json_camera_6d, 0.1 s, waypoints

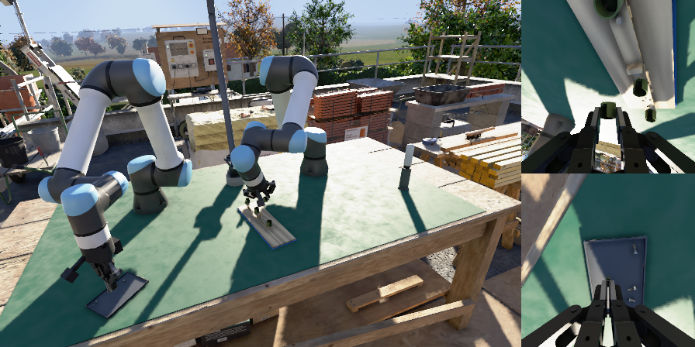R -421 307 819, 5 90 43, -85 -19 49, 2. L 11 90 1162, 25 51 82, -95 28 12, 19. Camera 676, -5 -90 -43
{"right": {"position": [-0.421, 0.307, 0.819], "rotation": [-0.522, 0.392, -0.758, -0.851, -0.189, 0.490], "gripper": 0.002}, "left": {"position": [0.011, 0.090, 1.162], "rotation": [0.173, 0.813, -0.557, -0.952, 0.284, 0.118], "gripper": 0.019}}

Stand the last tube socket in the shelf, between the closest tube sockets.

{"right": {"position": [-0.422, 0.307, 0.819], "rotation": [-0.523, 0.396, -0.755, -0.851, -0.191, 0.490], "gripper": 0.000}, "left": {"position": [-0.008, 0.088, 1.170], "rotation": [0.095, 0.875, -0.474, -0.973, 0.183, 0.141], "gripper": 0.000}}
